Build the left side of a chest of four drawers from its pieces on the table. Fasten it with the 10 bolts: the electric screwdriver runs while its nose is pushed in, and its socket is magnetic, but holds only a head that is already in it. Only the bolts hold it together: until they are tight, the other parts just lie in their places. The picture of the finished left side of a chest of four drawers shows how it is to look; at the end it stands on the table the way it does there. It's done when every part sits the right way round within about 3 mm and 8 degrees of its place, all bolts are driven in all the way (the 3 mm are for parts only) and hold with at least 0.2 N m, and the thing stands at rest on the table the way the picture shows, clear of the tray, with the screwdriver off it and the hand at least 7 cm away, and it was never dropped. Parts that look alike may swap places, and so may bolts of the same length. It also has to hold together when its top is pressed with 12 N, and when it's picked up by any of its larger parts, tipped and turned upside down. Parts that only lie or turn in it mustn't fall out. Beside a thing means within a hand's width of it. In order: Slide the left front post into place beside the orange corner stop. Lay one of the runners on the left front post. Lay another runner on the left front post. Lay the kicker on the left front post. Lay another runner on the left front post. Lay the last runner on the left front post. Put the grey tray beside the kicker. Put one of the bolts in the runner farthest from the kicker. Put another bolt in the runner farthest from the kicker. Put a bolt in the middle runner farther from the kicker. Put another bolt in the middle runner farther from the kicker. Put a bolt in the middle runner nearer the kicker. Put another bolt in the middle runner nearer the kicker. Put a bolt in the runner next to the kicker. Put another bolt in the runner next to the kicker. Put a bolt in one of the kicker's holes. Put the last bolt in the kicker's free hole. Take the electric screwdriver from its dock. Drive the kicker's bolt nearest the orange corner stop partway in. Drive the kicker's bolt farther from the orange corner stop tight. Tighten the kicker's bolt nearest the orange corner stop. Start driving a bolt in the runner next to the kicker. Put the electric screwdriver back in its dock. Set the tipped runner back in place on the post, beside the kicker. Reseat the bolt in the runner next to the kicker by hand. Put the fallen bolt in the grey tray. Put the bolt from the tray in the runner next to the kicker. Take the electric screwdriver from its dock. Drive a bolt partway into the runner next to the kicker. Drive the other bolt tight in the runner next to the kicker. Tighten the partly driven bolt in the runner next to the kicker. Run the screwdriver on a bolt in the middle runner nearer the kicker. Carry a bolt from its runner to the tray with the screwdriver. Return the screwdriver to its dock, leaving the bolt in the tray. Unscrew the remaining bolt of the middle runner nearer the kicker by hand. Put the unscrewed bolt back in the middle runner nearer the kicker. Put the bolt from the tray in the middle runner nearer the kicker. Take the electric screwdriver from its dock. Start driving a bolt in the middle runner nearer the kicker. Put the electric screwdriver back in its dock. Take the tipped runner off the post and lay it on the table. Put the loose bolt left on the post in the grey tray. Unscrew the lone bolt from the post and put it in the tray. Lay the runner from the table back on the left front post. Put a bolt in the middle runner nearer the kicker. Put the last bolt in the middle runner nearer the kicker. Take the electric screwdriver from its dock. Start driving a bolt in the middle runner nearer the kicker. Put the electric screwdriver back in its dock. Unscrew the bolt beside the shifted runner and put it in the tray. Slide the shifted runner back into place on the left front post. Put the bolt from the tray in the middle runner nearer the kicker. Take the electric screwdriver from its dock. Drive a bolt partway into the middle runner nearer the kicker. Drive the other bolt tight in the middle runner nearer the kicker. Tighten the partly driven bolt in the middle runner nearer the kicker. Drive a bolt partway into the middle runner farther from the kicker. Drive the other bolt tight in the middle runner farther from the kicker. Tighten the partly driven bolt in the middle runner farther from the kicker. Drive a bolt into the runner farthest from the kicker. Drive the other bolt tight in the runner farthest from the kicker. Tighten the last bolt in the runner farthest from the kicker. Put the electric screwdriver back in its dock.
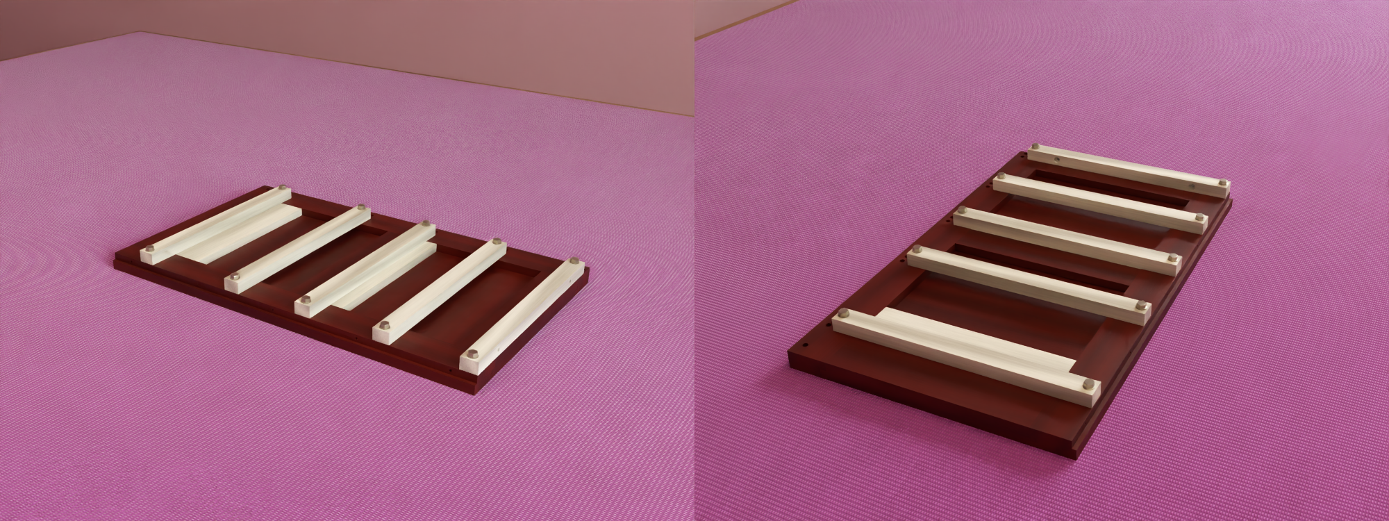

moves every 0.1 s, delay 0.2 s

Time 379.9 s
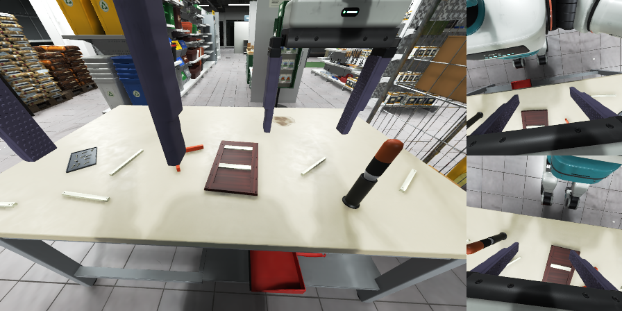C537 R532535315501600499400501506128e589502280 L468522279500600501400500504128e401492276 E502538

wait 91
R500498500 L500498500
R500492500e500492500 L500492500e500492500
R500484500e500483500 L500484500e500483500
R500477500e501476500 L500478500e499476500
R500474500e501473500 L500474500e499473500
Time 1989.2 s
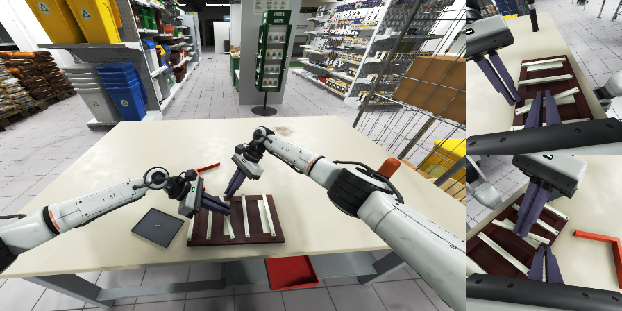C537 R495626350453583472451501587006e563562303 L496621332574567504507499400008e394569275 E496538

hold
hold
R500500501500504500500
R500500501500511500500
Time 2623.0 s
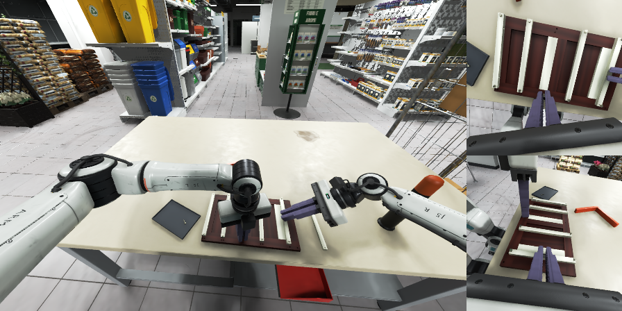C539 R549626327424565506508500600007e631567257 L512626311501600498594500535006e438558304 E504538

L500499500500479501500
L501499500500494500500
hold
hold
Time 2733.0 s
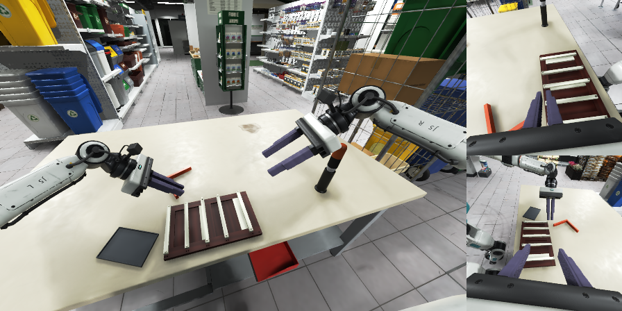C538 R528572337424565498497500600071e623545282 L455606342565574516525499403011e387557259 E484538

R543479510500504500500
R547489511500505500500
R550495512500506500500
R551498512500506500500
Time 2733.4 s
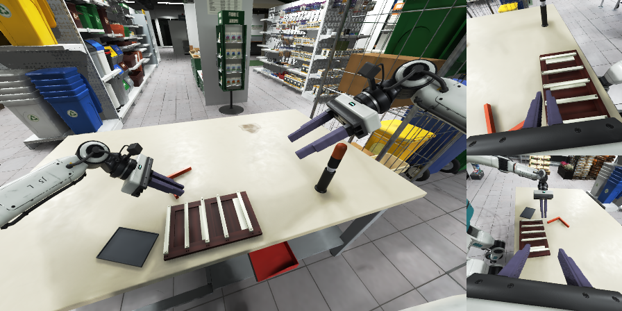C538 R546561341424565503504501600071e627540276 L455606342565574516525499403011e387557259 E484538

R551499513500506500500
R551499513500505500500
R551501513500505500500
R551502513500506500500
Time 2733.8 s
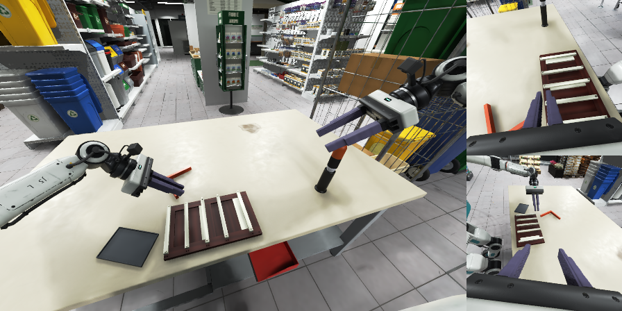C538 R569560346424564510513501599071e630538269 L455606342565574516525499403011e387557259 E484538

R551502513500506500500
R551501513500506500500
R550501514500506499500
R548503514500506499500e491500519
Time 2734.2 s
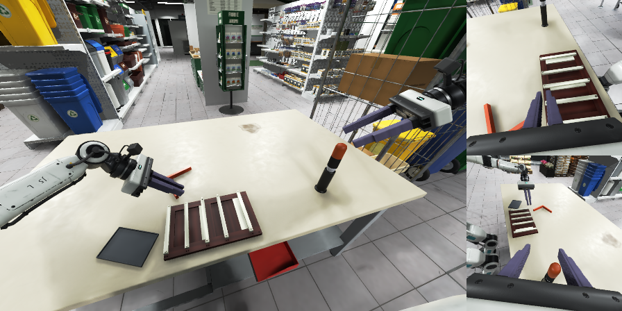C538 R591560351424563516522501598071e630538269 L455606342565574516525499403011e387557259 E484538

R534517510499504499500
R517533505499502499500
R501538504
R490532505
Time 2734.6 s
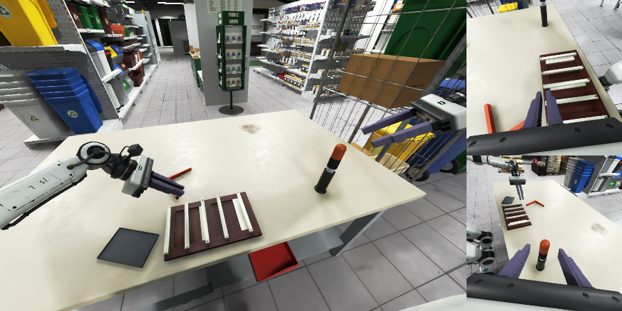C538 R606567358425563520527502596071e626541278 L453608342565574517527499404011e386559258 E484538

R485523505
R486515504
R492508502
hold
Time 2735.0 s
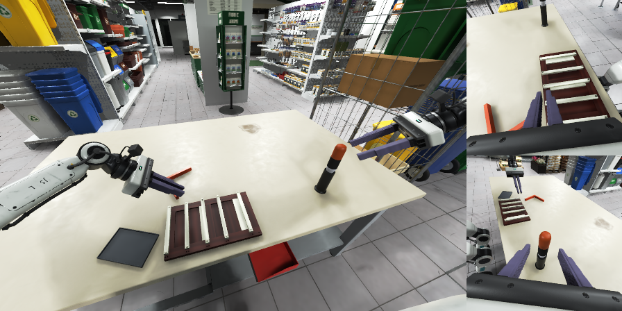C538 R602580360426564520527502596071e627543276 L453608342565574517527499404011e386559258 E484538

hold
hold
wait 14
R498501501
R492507502
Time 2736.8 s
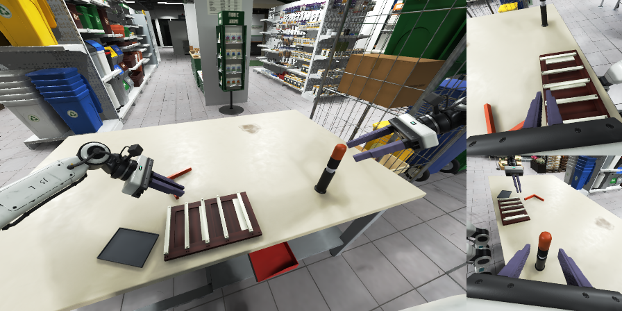C538 R601581360426564520527501596071e627544275 L453608342565574517527499404011e386559258 E484538

R485513503
R479516505
R477517506501501499500
R480517506
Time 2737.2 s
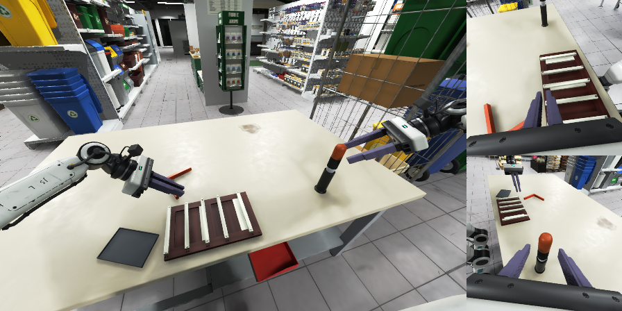C538 R597585361426564520527502596071e627544275 L453608342565574517527499404011e386559258 E484538

R485513504
R488511504
R492508503
R496504501
